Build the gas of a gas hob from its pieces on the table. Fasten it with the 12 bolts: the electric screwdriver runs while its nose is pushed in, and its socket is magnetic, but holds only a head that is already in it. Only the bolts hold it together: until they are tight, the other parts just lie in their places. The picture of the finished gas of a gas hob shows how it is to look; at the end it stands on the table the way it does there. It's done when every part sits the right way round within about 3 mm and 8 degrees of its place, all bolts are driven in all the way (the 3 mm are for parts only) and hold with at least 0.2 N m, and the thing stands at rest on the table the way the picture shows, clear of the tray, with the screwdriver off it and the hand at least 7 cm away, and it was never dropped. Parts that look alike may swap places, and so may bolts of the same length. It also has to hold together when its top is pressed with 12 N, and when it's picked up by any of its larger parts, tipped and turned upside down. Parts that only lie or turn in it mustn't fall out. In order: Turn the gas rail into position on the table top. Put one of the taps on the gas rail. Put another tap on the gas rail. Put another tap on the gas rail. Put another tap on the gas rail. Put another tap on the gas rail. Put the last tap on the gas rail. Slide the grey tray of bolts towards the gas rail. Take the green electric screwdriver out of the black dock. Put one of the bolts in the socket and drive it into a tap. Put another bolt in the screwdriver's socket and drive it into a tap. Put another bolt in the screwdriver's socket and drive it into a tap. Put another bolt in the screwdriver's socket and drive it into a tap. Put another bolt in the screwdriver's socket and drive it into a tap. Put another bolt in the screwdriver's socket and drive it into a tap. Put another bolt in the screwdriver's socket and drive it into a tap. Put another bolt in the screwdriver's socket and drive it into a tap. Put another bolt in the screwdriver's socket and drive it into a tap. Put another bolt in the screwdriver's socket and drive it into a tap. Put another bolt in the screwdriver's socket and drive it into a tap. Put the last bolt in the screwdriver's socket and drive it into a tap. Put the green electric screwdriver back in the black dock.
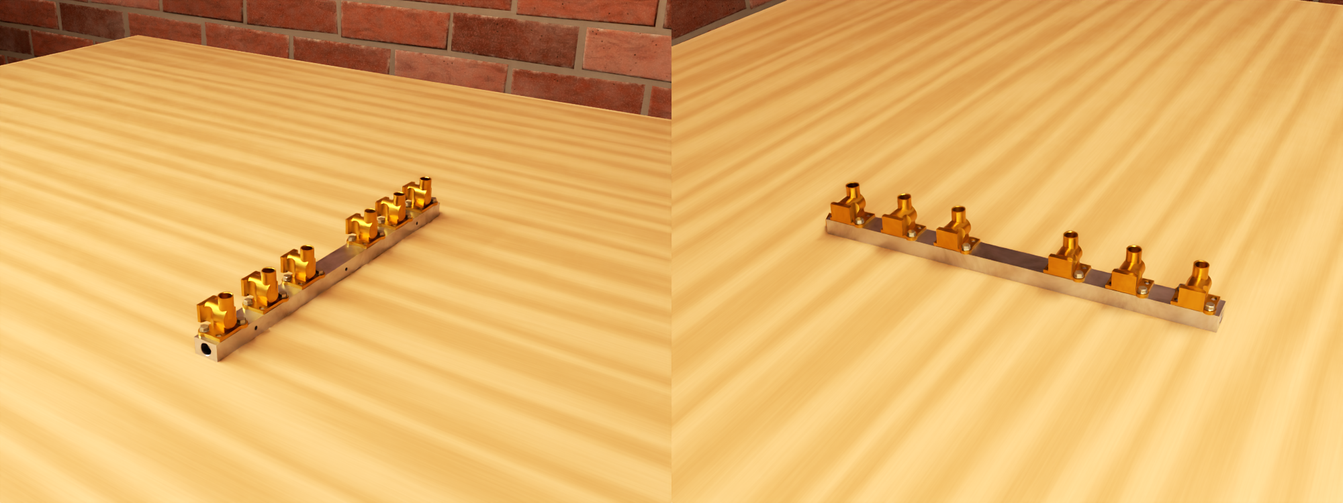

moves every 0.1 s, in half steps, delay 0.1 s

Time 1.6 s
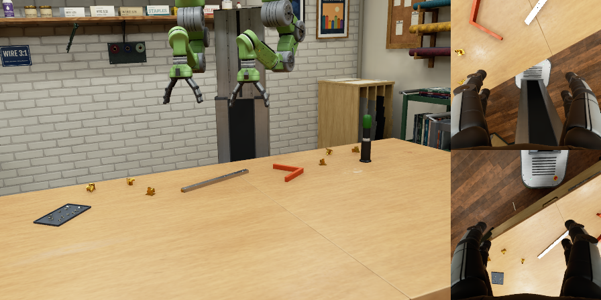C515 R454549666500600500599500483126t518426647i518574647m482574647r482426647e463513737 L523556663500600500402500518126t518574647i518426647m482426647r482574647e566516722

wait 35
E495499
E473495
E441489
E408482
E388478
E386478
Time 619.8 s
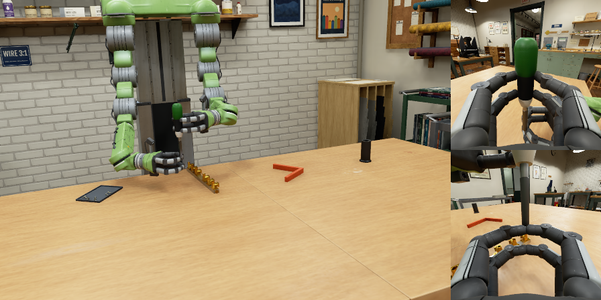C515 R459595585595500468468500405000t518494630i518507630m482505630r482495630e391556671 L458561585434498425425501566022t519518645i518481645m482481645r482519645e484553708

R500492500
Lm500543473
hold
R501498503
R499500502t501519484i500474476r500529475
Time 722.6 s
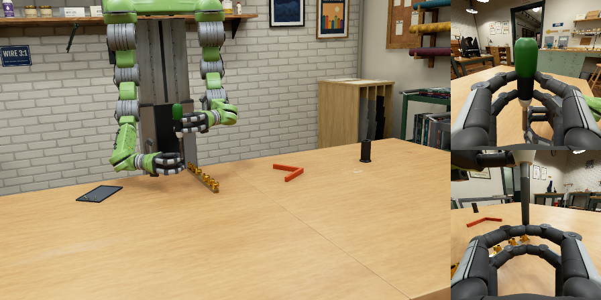C515 R459596585595500468468499405000t518494629i518506629m482506630r482494630e394559672 L459561585435499424424502565022t518518645i518481645m482481645r482518645e486555709

Rt500492501r500491501 Li499543473m499543473r499456471
Li499543473m499543473r499456471
Li499543473m499543473r499456471
Li499543473m499543473r499456471
R497502503t500497500i500504500m500503500r500496500 Li499543473m499543473r499456471
R492514503t500493500i500508500m500507500r500492500 Li499543473m499543473r499456471
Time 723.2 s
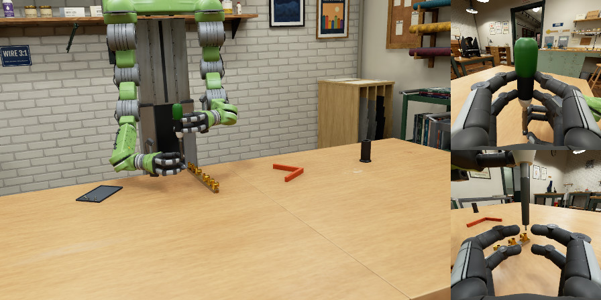C515 R459596585595500468468499405015t518484630i518515630m482516631r482485631e394559672 L459561585435499424424502565022t518518645i518481645m482481645r482518645e486555709

R490522505t500497500i500504500m500504500r500496500 Li499543473m499543473r499456471
R491522507t500493500i500507500m500507500r500493500 Li499543473m499543473r499456471
R493518506t500493500i500507500m500508500r500493500 Li499543473m499543473r499456471
Rm500507500 Li499543473m499543473r499456471
Li499543473m499543473r499456471
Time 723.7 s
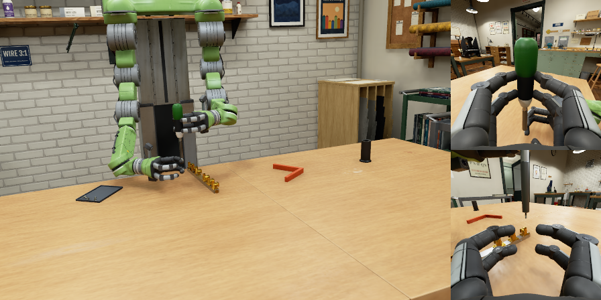C515 R457601585595500468468499405035t518474630i518525630m482525631r482475631e393559670 L459561585435499424424502565022t518518645i518481645m482481645r482518645e486555709

Li499543473m499543473r499456471
R499498504 Lt501469483i499543473m499543473r499456471
Li499543473m499543473r499456471
Li499543473m499543473r499456471
Li499543473m499543473r499456471
Li499543473m499543473r499456471
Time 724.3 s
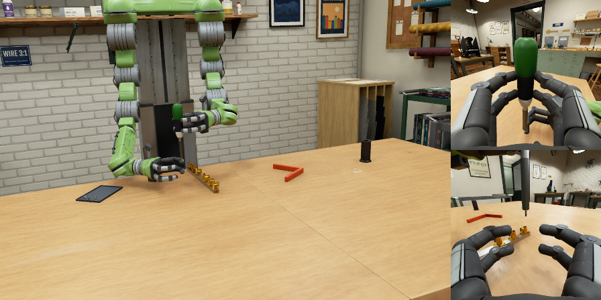C515 R457601586595500468468499405039t518472630i518528630m482528631r482472631e393559670 L459561585435499424424502565022t519518645i518481645m482481645r482518645e486555709

Li499543473m499543473r499456471
Li499543473m499543473r499456471
Li499543473m499543473r499456471
Li499543473m499543473r499456471
Li499543473m499543473r499456471
Lt499469483i499543473m499543473r499456471
Li499543473m499543473r499456471
Li499543473m499543473r499456471
Lt500469483i499543473m499543473r499456471
Li499543473m499543473r499456471
Li499543473m499543473r499456471
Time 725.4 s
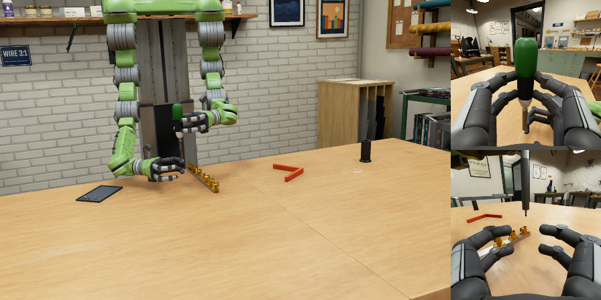C515 R457601586595500468468499405039t518472630i518528630m482528631r482472631e393559670 L459561585435499424424502565022t519518645i518481645m482481645r482518645e486555709

Li499543473m499543473r499456471
Li499543473m499543473r499456471
Li499543473m499543473r499456471
Li499543473m499543473r499456471
Li499543473m499543473r499456471
Li499543473m499543473r499456471
Li499543473m499543473r499456471
Li499543473m499543473r499456471
Li499543473m499543473r499456471
Li499543473m499543473r499456471
Li499543473m499543473r499456471
Li499543473m499543473r499456471
Li499543473m499543473r499456471
Li499543473m499543473r499456471
Li499543473m499543473r499456471
Li499543473m499543473r499456471
Li499543473m499543473r499456471
Li499543473m499543473r499456471
